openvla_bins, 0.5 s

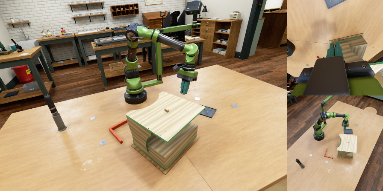R 224 -22 834, -9 93 37, 65 33 -69, 6. Camera 1350, -9 -86 -50

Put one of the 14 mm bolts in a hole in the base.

74 108 85 63 81 175 1
